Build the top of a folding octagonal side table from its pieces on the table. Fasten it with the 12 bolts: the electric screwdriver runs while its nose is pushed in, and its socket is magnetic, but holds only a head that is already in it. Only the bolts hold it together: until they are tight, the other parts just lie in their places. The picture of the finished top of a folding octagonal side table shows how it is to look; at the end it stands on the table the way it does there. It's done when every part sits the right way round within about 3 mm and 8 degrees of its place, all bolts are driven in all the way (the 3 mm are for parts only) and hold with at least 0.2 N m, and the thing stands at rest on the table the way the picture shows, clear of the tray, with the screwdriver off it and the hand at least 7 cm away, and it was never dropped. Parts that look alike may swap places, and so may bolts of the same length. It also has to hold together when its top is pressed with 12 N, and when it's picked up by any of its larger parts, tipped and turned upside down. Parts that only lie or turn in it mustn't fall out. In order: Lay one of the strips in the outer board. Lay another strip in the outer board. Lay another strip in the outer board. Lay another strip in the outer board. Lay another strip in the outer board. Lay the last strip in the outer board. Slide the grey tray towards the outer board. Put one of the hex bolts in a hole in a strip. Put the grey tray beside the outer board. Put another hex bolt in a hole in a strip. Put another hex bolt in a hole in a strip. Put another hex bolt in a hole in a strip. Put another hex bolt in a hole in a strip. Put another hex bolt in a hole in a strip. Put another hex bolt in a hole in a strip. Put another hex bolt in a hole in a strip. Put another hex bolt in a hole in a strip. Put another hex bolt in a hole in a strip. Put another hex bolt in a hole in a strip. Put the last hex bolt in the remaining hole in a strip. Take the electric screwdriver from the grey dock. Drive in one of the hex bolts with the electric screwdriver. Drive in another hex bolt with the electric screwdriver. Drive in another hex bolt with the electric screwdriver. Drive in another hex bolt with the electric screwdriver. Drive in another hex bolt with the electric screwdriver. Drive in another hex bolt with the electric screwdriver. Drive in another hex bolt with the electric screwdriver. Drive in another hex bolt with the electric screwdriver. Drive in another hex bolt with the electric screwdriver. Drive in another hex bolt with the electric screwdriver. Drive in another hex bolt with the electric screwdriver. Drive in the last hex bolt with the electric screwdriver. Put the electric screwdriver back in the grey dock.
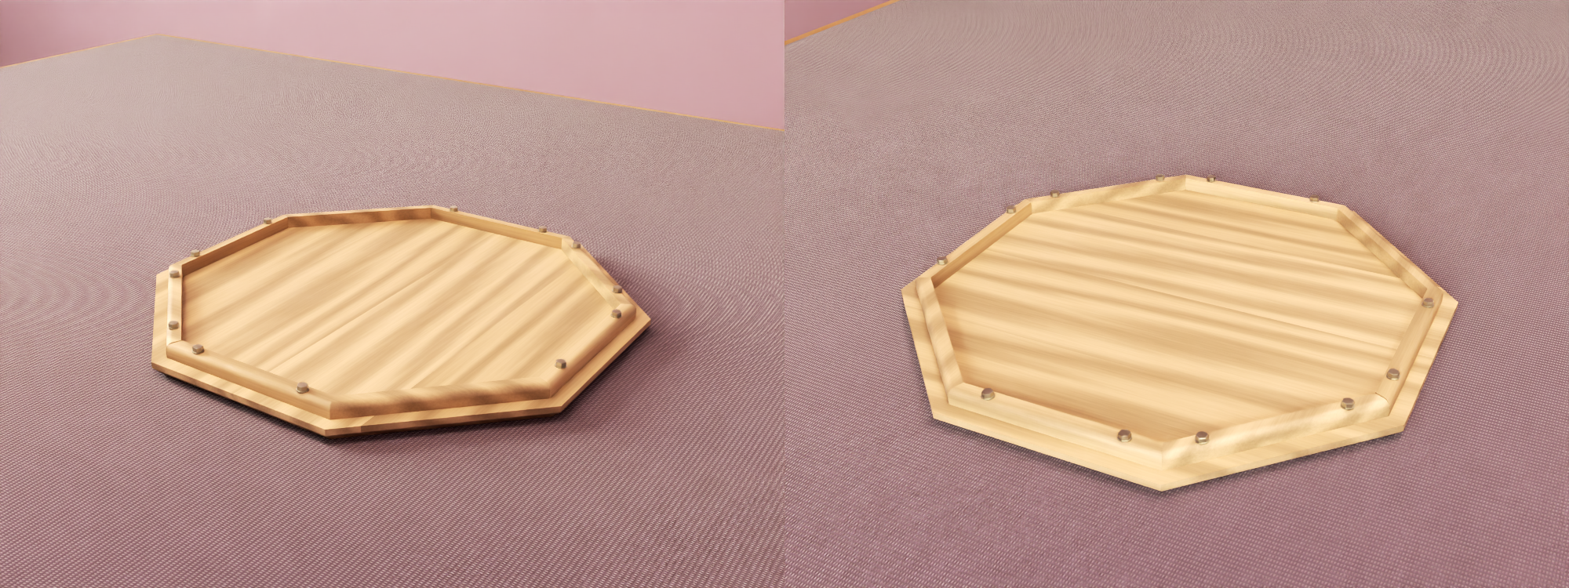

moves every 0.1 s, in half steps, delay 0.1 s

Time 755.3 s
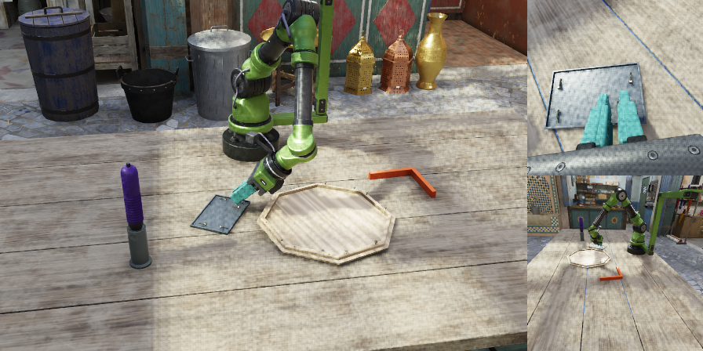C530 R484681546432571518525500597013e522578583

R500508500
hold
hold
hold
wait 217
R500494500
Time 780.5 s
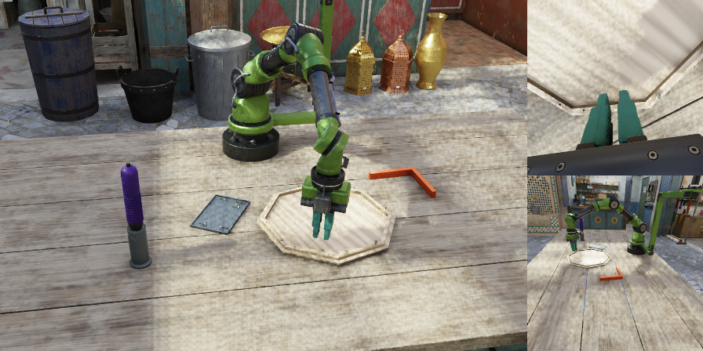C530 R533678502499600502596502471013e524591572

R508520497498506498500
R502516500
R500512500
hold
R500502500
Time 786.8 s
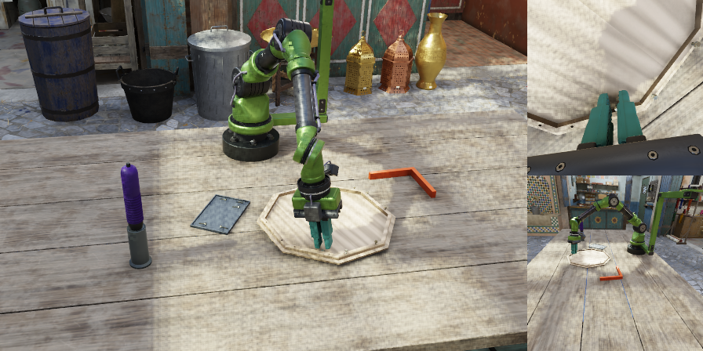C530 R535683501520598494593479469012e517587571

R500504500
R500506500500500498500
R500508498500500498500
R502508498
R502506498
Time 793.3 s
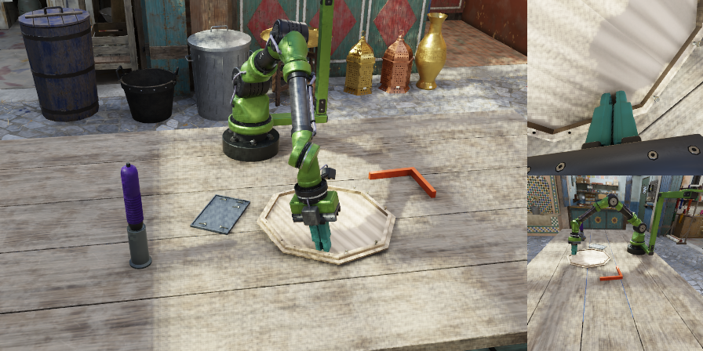C530 R535685501523597492592476469006e515587571

hold
hold
hold
hold
hold
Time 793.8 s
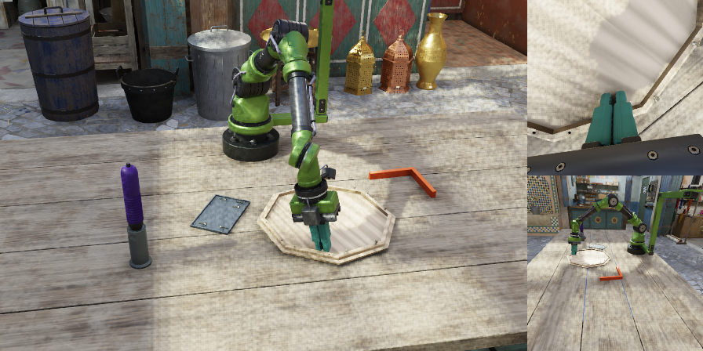C530 R535685501523597492592476469006e515587571

hold
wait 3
R500500500
R500498500
R498494502
R498492500
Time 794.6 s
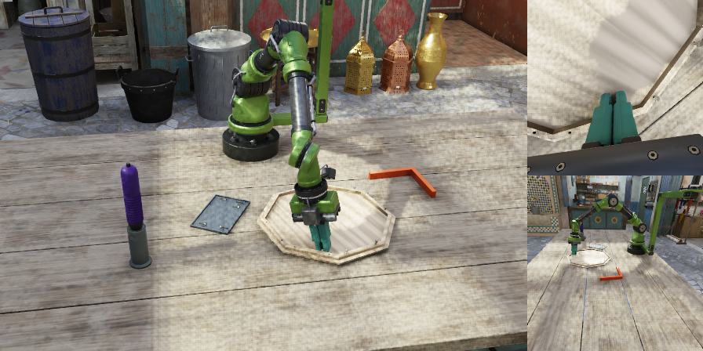C530 R535685501523597492592476469006e515587571

R498492500
R500492500
R500492500
R498492498
R497490496
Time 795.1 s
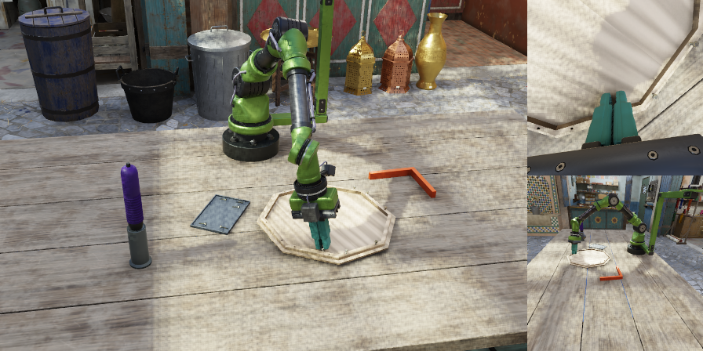C530 R534683501523597492592476469006e515586571

R498488498
R500490500e507498505
R500492500
R502492500
R500490498
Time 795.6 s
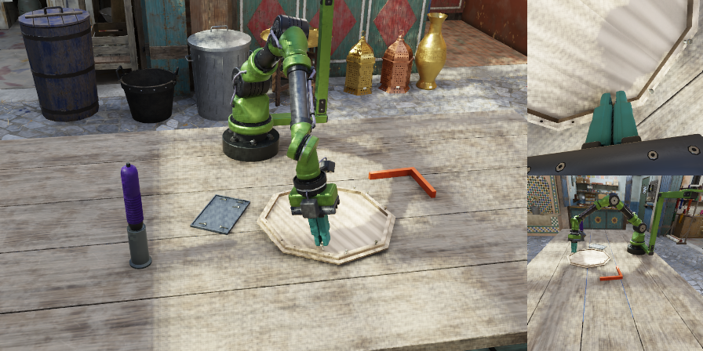C530 R534681501523597492592476469006e516586572

hold
R500498500
hold
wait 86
R500500500498500502500
hold
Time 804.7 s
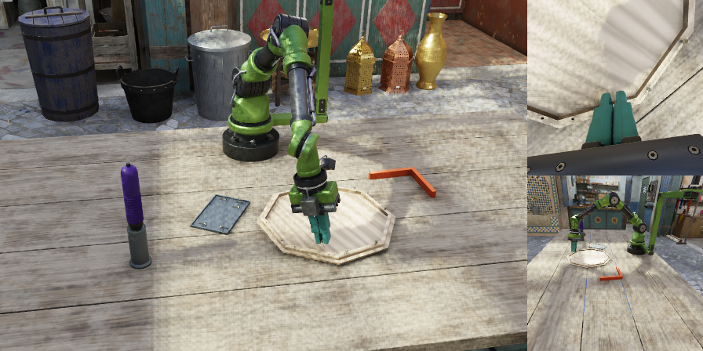C530 R534679501523597492592476469006e515585573

R502500498495502507500
R505500495492502512500
R509500492489504518500
R509500490487506522500
R511500492486504523500
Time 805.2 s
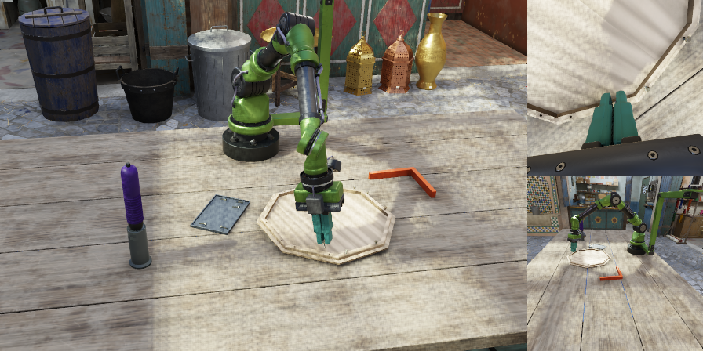C530 R535679500514598486593482468006e520585575

R509500492485504521500
R505502495489504518500
R505502495492502513500
R505500495493502509500
R504502497495502507500
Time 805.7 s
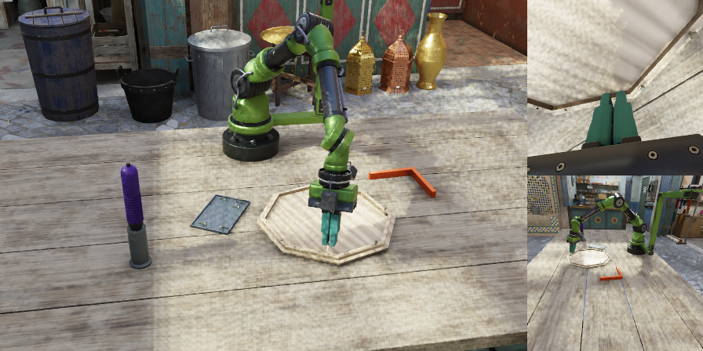C530 R537680498496597475594495466006e530587580

R502502498497502507500
R502502500497500505500
R500502500498500502500
R500504500
hold
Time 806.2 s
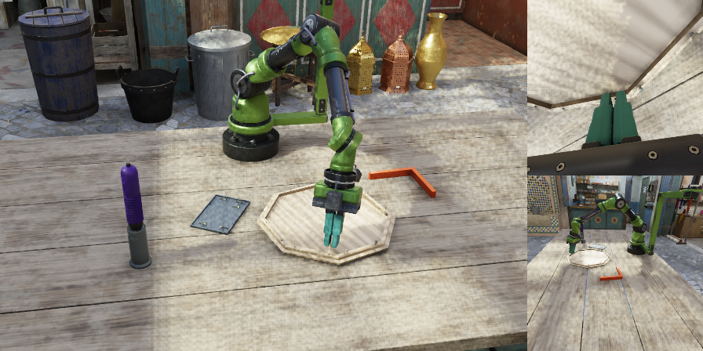C530 R538680497491596472594499465006e533588581

R500502500
hold
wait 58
R500502500
R500504500
R500504500
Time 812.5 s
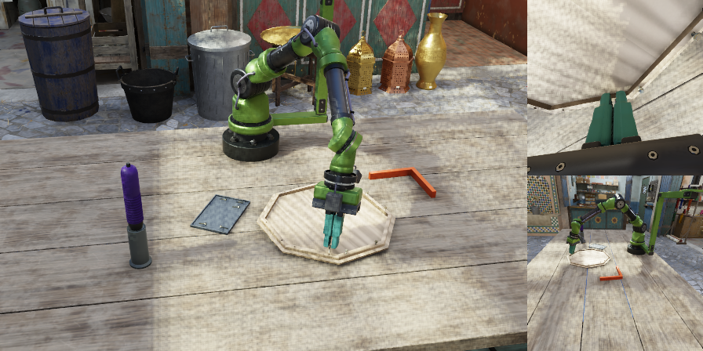C530 R538681497491596472594499465006e534589581

R500504500
hold
hold
hold
R500502500
hold
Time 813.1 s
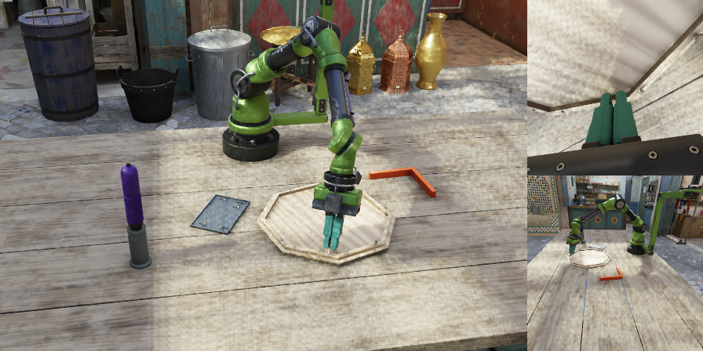C530 R538681497491596472594499465006e534589581

hold
hold
R500502500
hold
R502502500
R502502500
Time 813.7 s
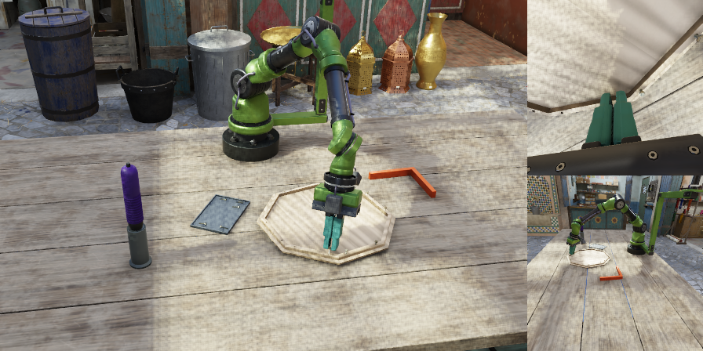C530 R538682497491596472594499465006e534589581

R500502500
R500504500
R500504500
hold
hold
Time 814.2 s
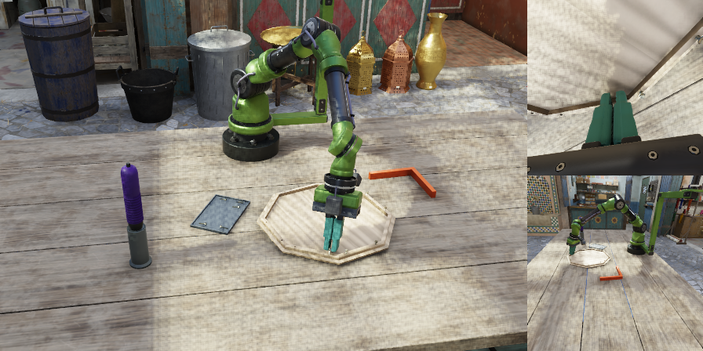C530 R538683497491596472594499465006e534590580

R500500500
hold
hold
hold
hold
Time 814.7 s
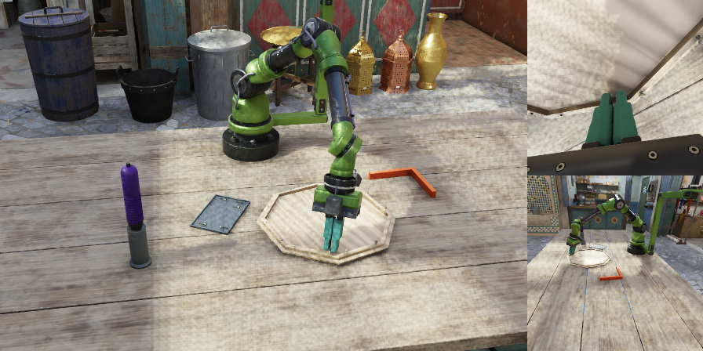C530 R538683497491596472594499465006e534590580

hold
hold
hold
hold
hold
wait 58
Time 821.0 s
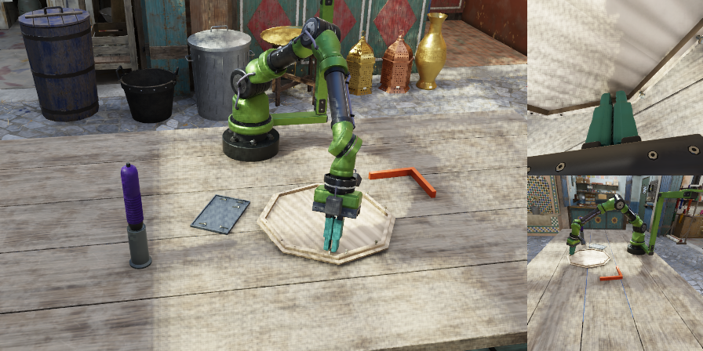C530 R538683497491596472594499465006e534590580

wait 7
R500500500500500500514
R500500500500500500505
hold
hold
hold
R500496500
R500488500
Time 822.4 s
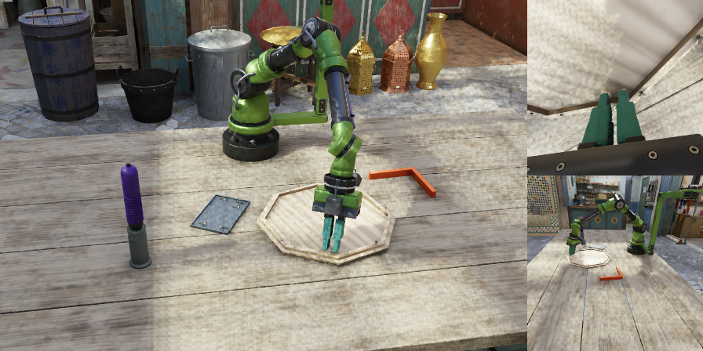C530 R538683497491596472594499465011e534590580

R496476503500498502500
R493466507505494503500
R486468514509488505500
R477476522513480506505
R469486532518476509500
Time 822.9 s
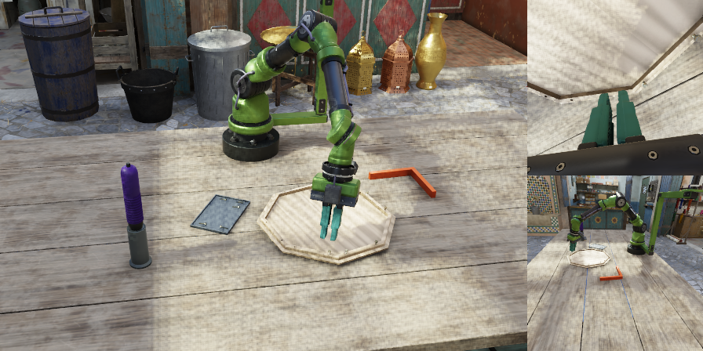C530 R536676500490596476596503472011e532586582

R463492536520474511500
R462492537522472513500
R459492535522470513505
R461494535522470511497
R461496535522470511500
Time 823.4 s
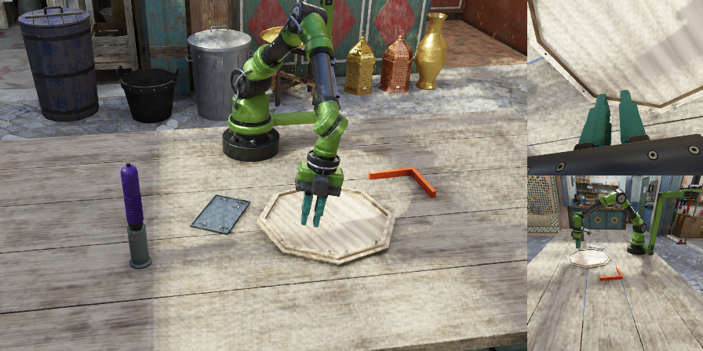C530 R525673509484598491599516500016e526581583

R459496533520472513500
R461496535520472513507
R463496534522470511500
R463498533522470511500
R463498533522472513500
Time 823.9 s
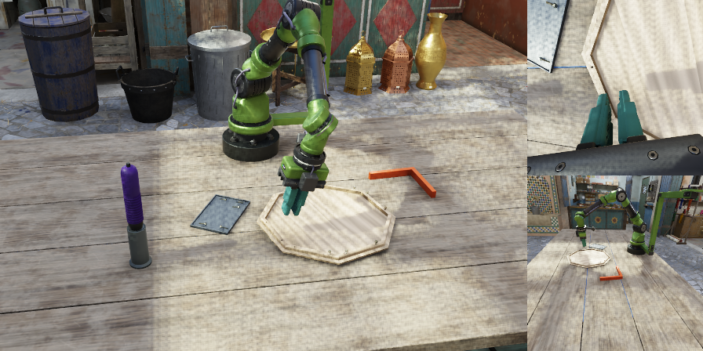C530 R515672518475597505592523531013e522579583

R463500534522472513500
R463500533520470511500
R463502533520470511500
R463502533522472513500
R461502533522472513500
